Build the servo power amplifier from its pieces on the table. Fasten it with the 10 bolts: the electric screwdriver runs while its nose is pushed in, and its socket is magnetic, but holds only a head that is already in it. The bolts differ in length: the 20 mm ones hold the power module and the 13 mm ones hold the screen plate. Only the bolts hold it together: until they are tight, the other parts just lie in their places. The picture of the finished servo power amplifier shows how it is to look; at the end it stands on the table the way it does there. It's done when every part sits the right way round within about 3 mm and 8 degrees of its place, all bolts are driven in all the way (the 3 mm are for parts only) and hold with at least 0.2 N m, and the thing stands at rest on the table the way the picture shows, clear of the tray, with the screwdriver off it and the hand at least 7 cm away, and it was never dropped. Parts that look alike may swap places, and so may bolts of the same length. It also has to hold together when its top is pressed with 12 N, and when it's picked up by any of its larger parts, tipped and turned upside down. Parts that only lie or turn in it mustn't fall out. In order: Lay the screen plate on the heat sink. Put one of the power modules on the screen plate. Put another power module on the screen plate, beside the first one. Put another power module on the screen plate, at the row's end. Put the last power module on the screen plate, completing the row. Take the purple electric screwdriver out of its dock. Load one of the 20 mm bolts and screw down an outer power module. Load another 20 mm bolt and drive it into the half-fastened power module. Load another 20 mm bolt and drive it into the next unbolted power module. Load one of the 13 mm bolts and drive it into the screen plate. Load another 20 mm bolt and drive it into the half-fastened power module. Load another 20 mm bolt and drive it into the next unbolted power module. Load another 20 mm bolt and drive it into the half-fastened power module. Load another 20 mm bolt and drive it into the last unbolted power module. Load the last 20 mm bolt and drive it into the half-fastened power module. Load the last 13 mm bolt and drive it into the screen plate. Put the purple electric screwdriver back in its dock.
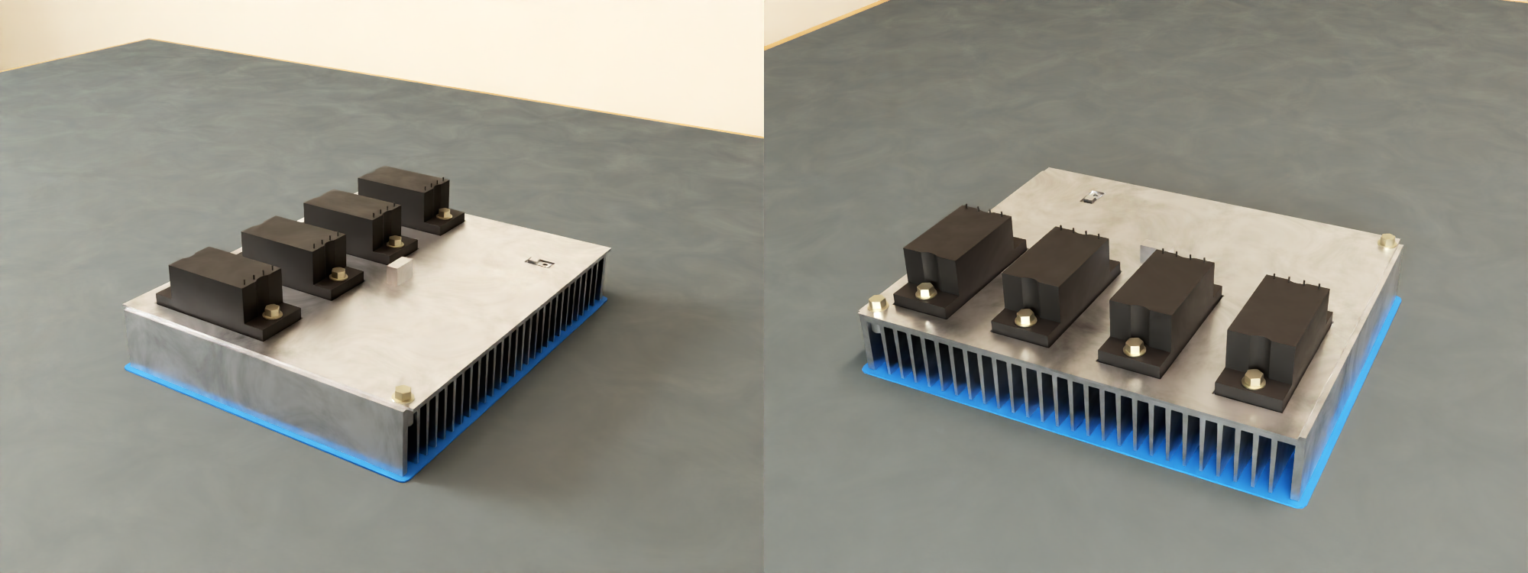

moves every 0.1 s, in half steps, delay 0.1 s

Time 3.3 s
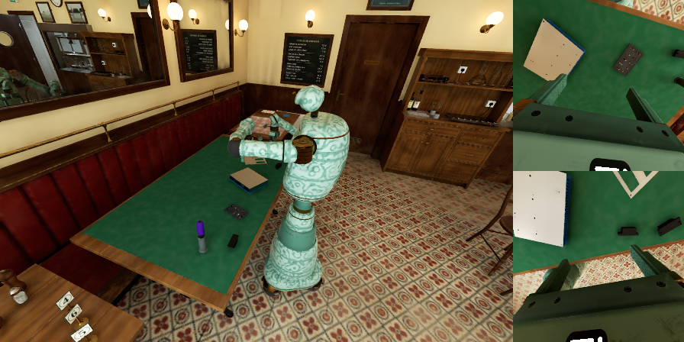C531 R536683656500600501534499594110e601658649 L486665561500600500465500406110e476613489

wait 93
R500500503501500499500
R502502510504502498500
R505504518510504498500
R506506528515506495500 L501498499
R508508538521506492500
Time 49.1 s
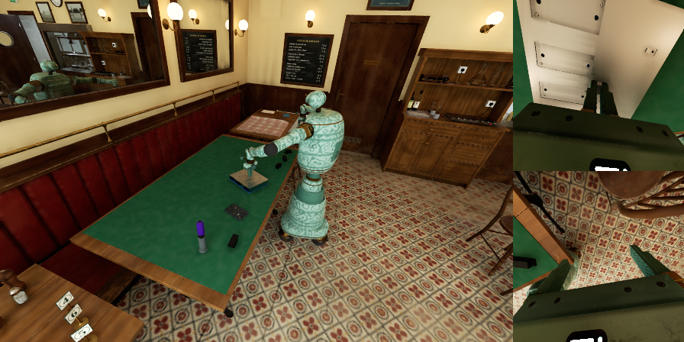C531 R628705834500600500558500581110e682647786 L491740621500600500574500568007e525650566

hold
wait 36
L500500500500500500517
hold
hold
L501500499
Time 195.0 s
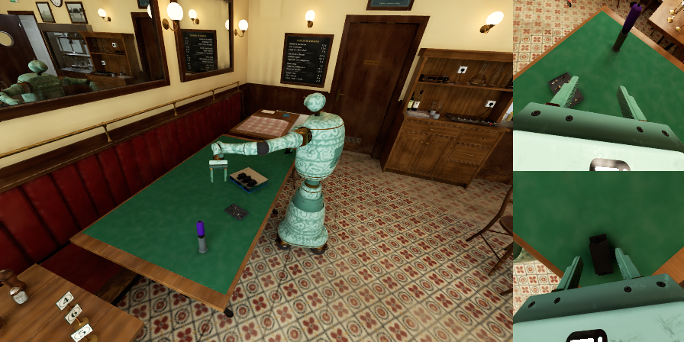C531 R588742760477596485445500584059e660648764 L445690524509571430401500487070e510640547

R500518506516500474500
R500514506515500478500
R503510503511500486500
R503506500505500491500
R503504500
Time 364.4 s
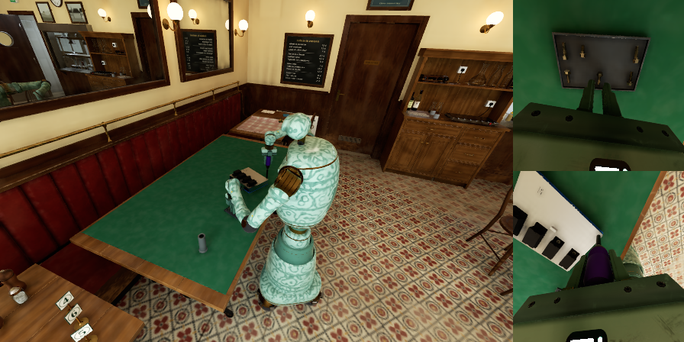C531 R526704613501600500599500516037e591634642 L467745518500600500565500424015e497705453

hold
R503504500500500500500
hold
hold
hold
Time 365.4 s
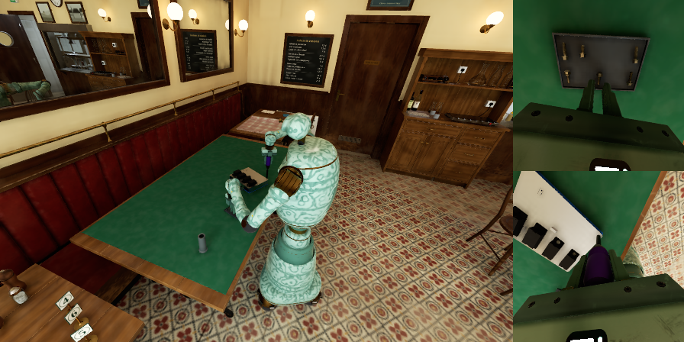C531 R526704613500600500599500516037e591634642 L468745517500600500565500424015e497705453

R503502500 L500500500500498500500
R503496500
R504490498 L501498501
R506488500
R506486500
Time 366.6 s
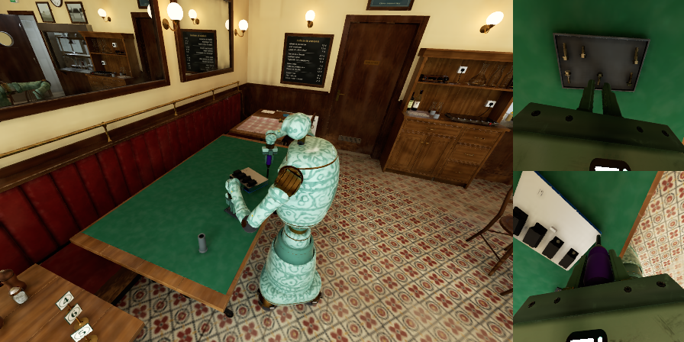C531 R527702613500600500599500516037e592634642 L468745518500600500566500425015e497705453

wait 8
R499498499 L501504499
R500500497 L501510499
R500502497 L501510499
R500502497 L501508499
R500502497 L501506499
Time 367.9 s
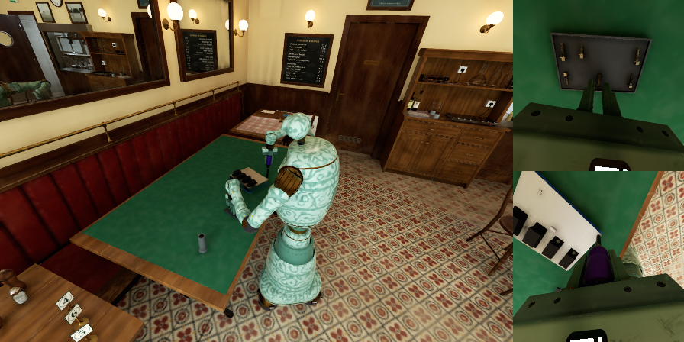C531 R527702613500600500599500516037e592634642 L468747518500600500566500425015e497705453

R501504499 L500506500
R500504500 L500506500
R500504500 L501506501
R500508500 L500506500
R500510500 L500504500500500500493
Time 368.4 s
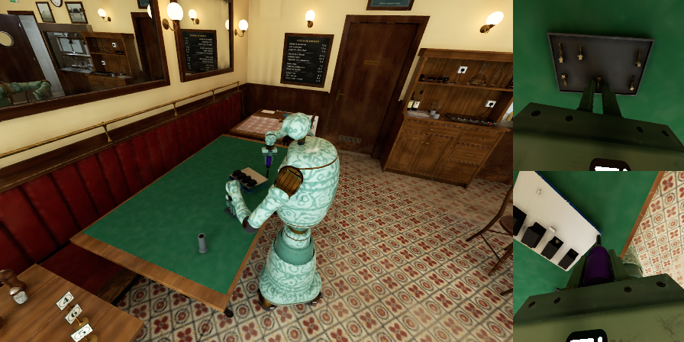C531 R527703612501600500599499516037e591634642 L468749518500600500566500425015e498705453

R501512501 L500502500
R501512501
R503514500 L501500501
R501512501 L503500503
R504508501 L503500503
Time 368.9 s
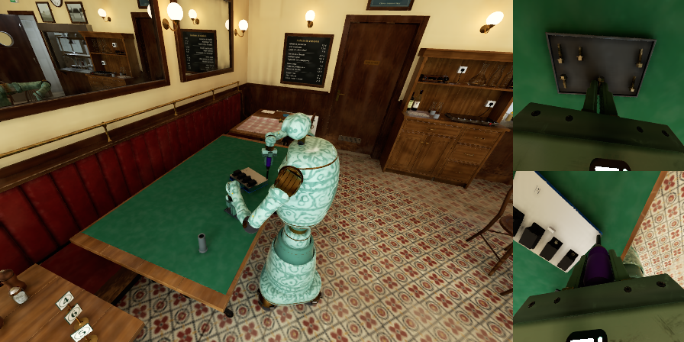C531 R526706613500600500599500516037e591635642 L468749518500600500566500425006e498706453

L503500503
R501506501 L503500503
hold
R501506501
hold
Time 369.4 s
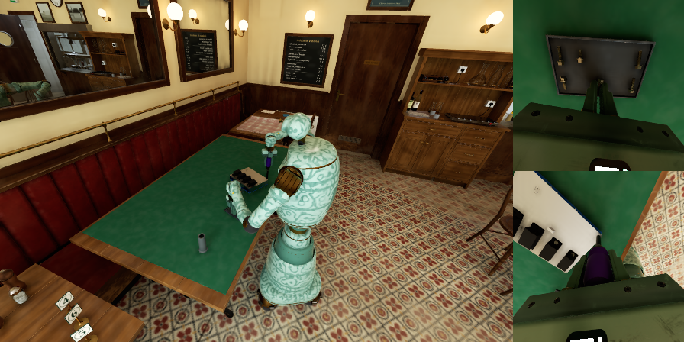C531 R527706613500600500599500516037e591635642 L469750518500600500566500425006e498706453

L501500501500500500494
hold
hold
hold
hold
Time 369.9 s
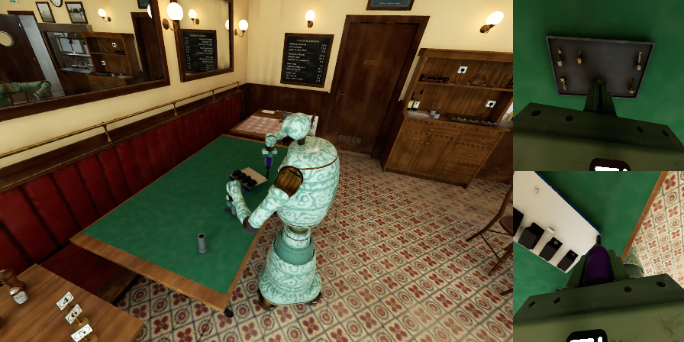C531 R527706613500600500599500516037e591635642 L469750518500600500566500425004e498706453

R501506501
hold
R503506500
hold
R503506500
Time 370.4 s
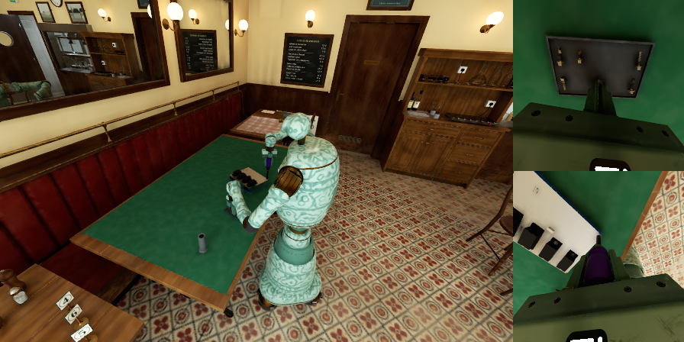C531 R527707613500600500599500516037e591635642 L469750518500600500566500425004e498706453

R501506501
R501506501
hold
hold
hold
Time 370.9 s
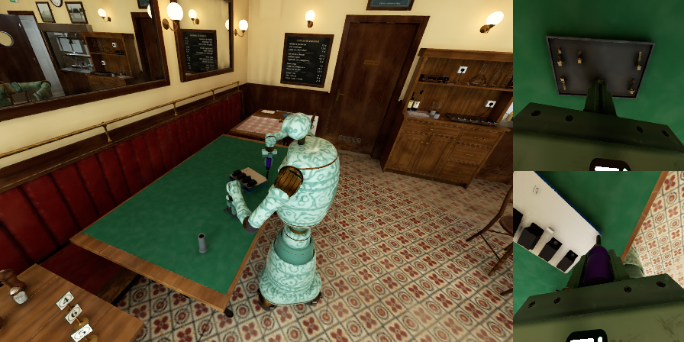C531 R527707613500600500599500516037e591635642 L469750518500600500566500425004e498706453

R501506501
hold
R503506500
hold
R501506501
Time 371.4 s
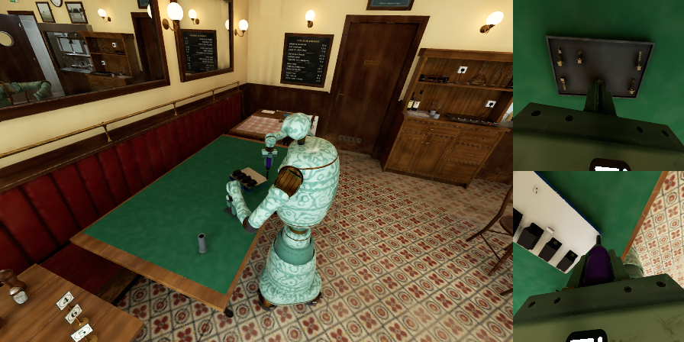C531 R527707612500600500599500516037e591635642 L469750518500600500566500425004e498706453

R501506501
hold
hold
hold
R501506499
hold
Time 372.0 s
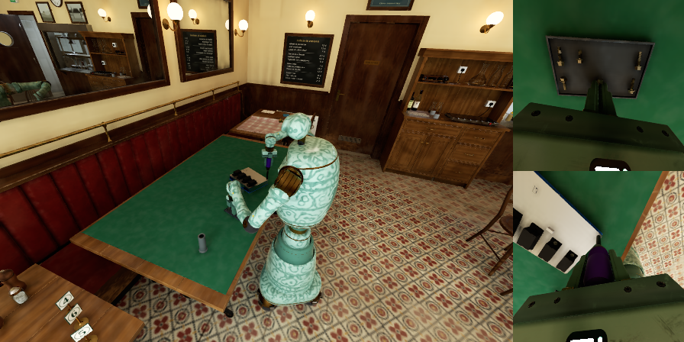C531 R526707612500600500599500516037e591635642 L469750518500600500566500425004e498706453

R501506501
hold
hold
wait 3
R503508500
hold
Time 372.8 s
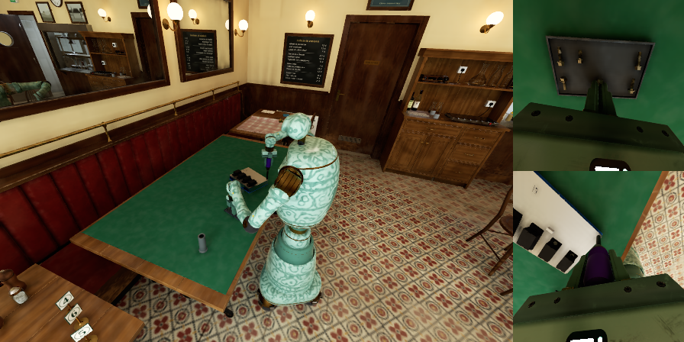C531 R526707612500600500599500516037e590635642 L469750518500600500566500425004e498706453

hold
R501508501
hold
hold
hold
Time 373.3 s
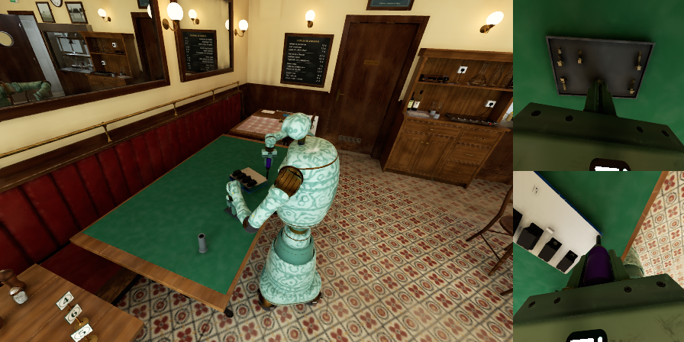C531 R526707612500600500599499516037e590635642 L469750518500600500566500425004e498706453

hold
hold
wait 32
R501506501 L500498500
R501500501 L500492500
R500492500 L500486500
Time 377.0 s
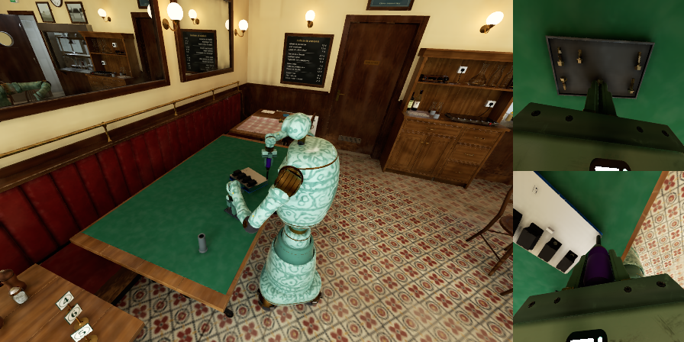C531 R526707612501600500599499516037e590635642 L469749518500600500566500425004e498706453

R499480499 L500478500499504501500
R493466496 L499472501500510503500
R483446486 L497470503499520507500
R471440475 L496474504497530511500
R458446466 L492480506499540516500
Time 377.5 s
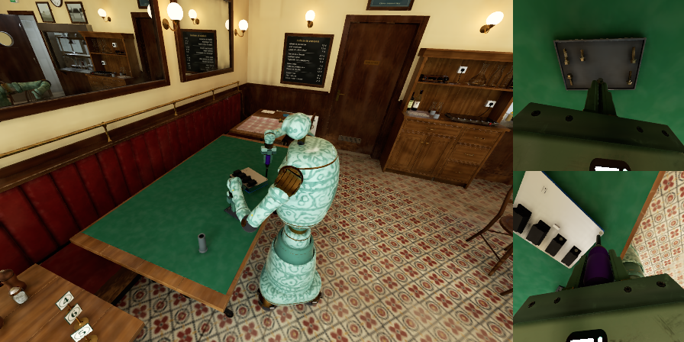C531 R524698611500600500599500516037e589633642 L468743519495600500557502418004e496705453

R444456458 L489484509498548517500
R433464448 L489488512495552520500
R428474443 L489490514494552521500
R429486441 L489490514492552520500
R429492441 L489492514489552520500
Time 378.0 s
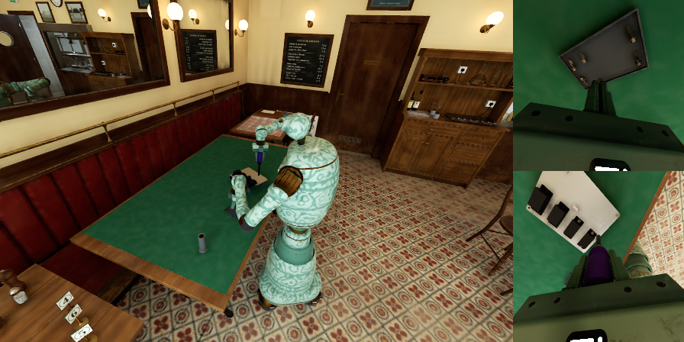C531 R507689598501600501599499515037e567624640 L465739522478597501512504401004e493703453

R423496441 L489494514488552522500
R419498440 L489494514486552520500
R416500437 L489494514484550520500
R418502436 L489494514482550522500
R418502436 L489494514481548523500
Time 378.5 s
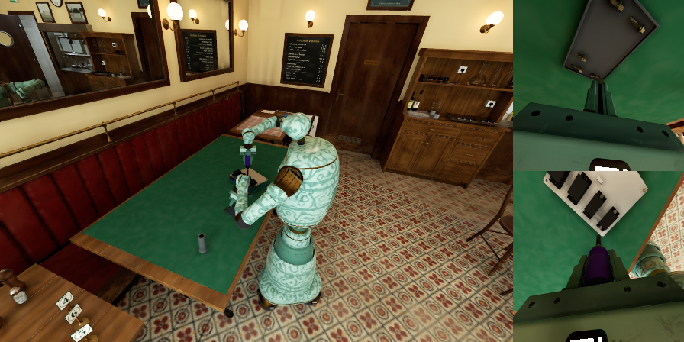C531 R485689581501600501599499515037e541622629 L462737526460592504465488407004e489699453

R419502437 L490494513478548523500
R418502439 L492492514477546522500
R416502437 L489492514475546521500e475476512
R419500437 L489492514472544521500
R425498440 L489494514471542522500
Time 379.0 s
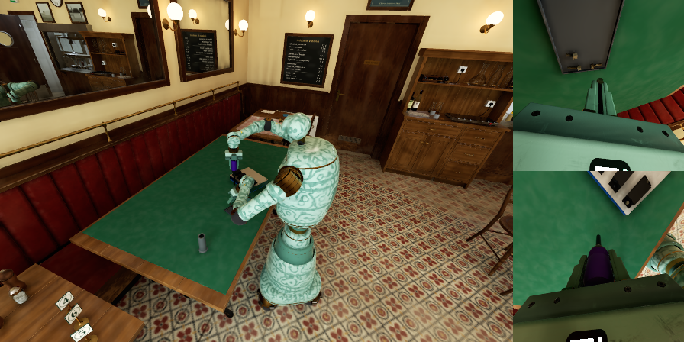C531 R462690564501600500599498515037e520623610 L458736530443582506434459437004e483694455

R436498448 L489494514470542524500
R449498458 L490494513467542524500
R464500471 L491494516467540524500e482474522
R478500485 L491496516467538524500
R490498496 L491496516464536524500
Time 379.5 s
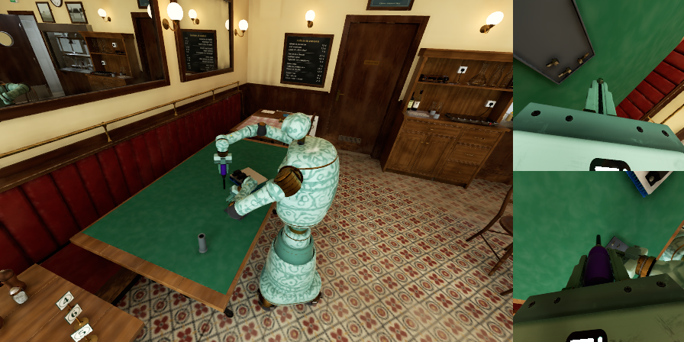C531 R448690552501600500599499516037e509626591 L455734534429570508430431482004e478688460

L492496517461534524500
L491494516461534524500
L492494514460532522500e490478531
L491494516458530524500
L492494517458528524500
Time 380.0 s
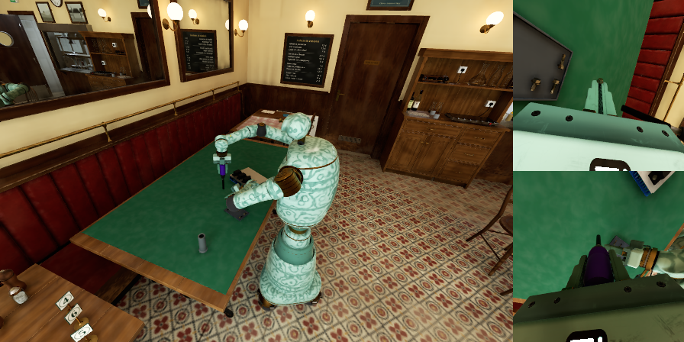C531 R447690551500600501599500516037e508626590 L452733539417555509450420532004e475683468

L491496516457526525500
L491496516454524525500e501482537
L492496514453524524500
L492496514454522523500
L493496513454518525500
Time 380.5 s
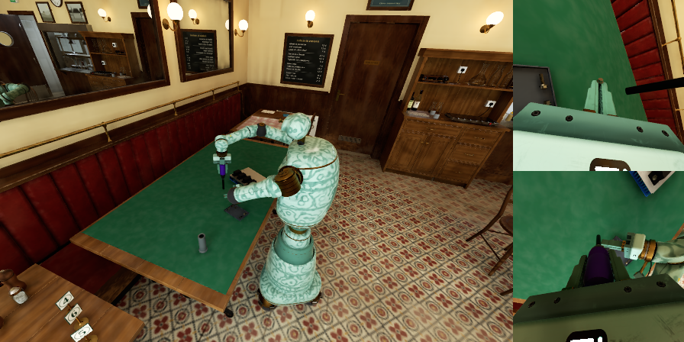C531 R447690552500600501599499516037e508626590 L449732543408538510481435573004e476679478

L493496513453516527500
L493496513453516524500e514492535
L493496513451514523500
L495498514453512524500
L495498514457508522500e522514521
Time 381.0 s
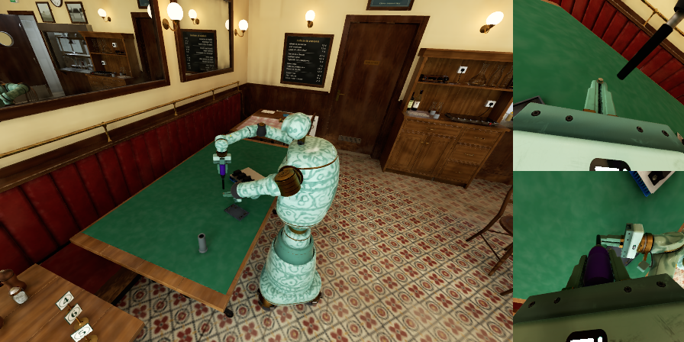C531 R447690552500600501599500516037e508626590 L447732547403520511505473596004e479677487

L496494510464506518500e519520507
L497494506474504513500
L500492503485504508500
L503494500494502503500
L501496499499500501500
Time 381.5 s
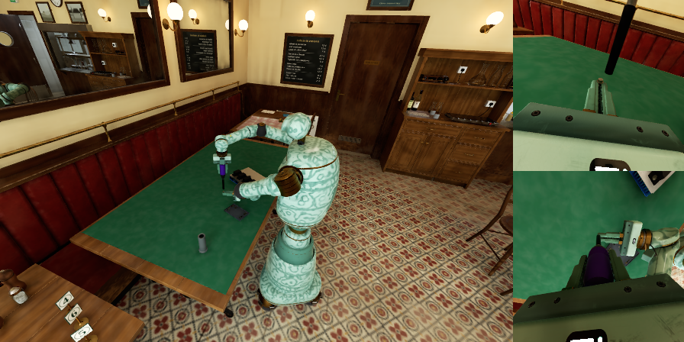C531 R447690552500600501599500516037e508626590 L446730550401510511511500599004e483679490

hold
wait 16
L500498500
L500494506
L500488514
L500486514
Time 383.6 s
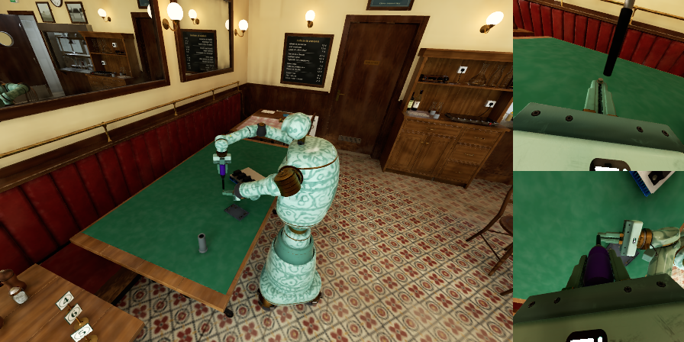C531 R447690552500600501599500516037e508626590 L446729551401510511511500599004e483679490

L499486507
L501488501
L501488499
L501490499
L500488500
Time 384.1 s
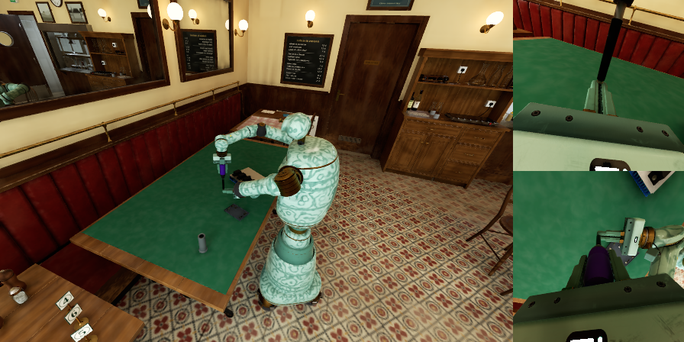C531 R447690552500600500599500515037e508626590 L446727552401510511511500599004e483678491

L500488500
L500486500
hold
hold
L501494499500500503500
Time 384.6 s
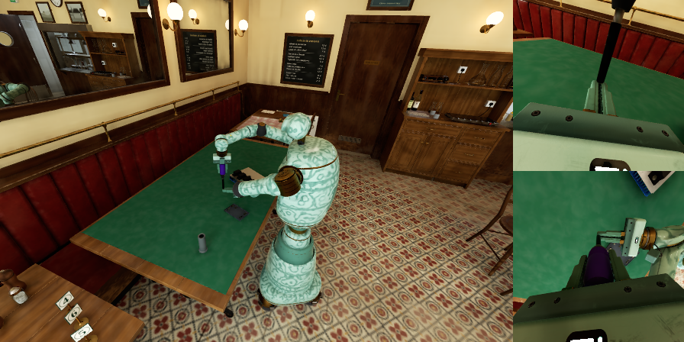C531 R447690552500600500599500516037e508626590 L445725552401511511511500599004e482677490

hold
hold
hold
hold
hold
hold
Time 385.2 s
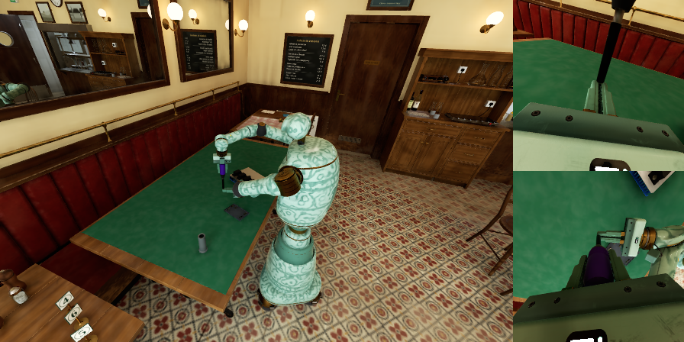C531 R447689551500600500599500516037e508626590 L445725552401510511511501599004e481677490

hold
hold
hold
L500496500499500501517
hold
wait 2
